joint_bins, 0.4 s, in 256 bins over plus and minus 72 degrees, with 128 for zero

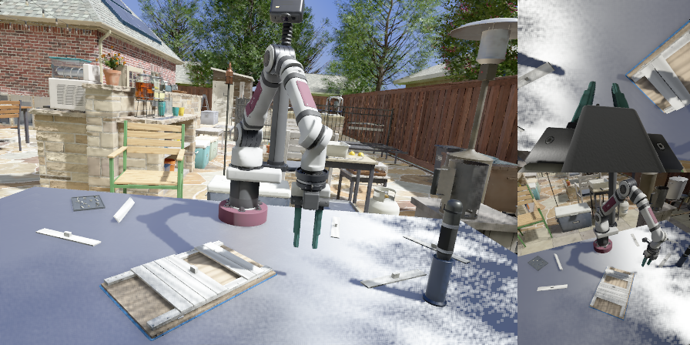R joints -21 38 95 -11 61 5, 378 168 95, -11 4 -99, -6 -100 -3, 30. Camera 1064 57 396, -98 -1 -21, -3 100 7

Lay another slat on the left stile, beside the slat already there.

107 138 115 124 127 130 95
